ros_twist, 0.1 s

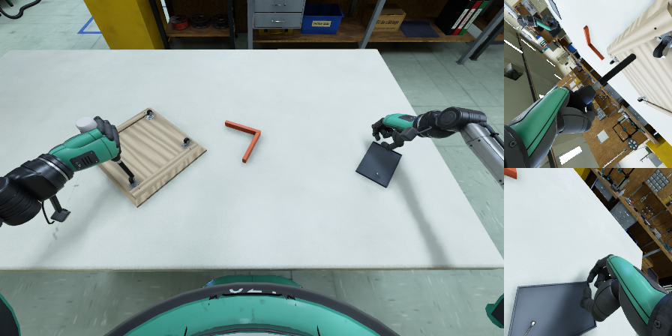R 544 -402 37, 2 -1 -100, 95 33 1, 2, tips 17 34 106, 19 60 108, 6 43 74, -10 40 66, -21 39 59. L 461 340 199, 96 27 -9, -26 95 16, 0, tips 35 -64 102, 20 -39 66, 6 -37 67, -10 -33 62, -22 -32 59. Base. Head 0 52. Camera 112 0 561, 54 0 -84, 0 -100 0

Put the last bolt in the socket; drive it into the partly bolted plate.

right_twist: {linear: {x: -0.070, y: 0.013, z: -0.005}, angular: {x: -0.02, y: -0.04, z: -0.93}}
right_gripper: {position: 0.002}
right_thumb: {thumb_x: 0.000, thumb_y: 0.000, thumb_z: 0.000}
right_index: {index_x: 0.000, index_y: 0.000, index_z: 0.000}
right_middle: {middle_x: 0.000, middle_y: 0.000, middle_z: 0.000}
right_ring: {ring_x: 0.000, ring_y: 0.000, ring_z: 0.000}
right_little: {little_x: 0.000, little_y: 0.000, little_z: 0.000}
left_twist: {linear: {x: 0.000, y: 0.000, z: 0.000}, angular: {x: 0.00, y: 0.00, z: 0.00}}
left_gripper: {position: 0.000}
left_thumb: {thumb_x: 0.000, thumb_y: 0.000, thumb_z: 0.000}
left_index: {index_x: 0.000, index_y: 0.000, index_z: 0.000}
left_middle: {middle_x: 0.000, middle_y: 0.000, middle_z: 0.000}
left_ring: {ring_x: 0.000, ring_y: 0.000, ring_z: 0.000}
left_little: {little_x: 0.000, little_y: 0.000, little_z: 0.000}
cmd_vel: {linear: {x: 0.000, y: 0.000}, angular: {z: 0.00}}
head: {pan: 0.00, tilt: 0.00}
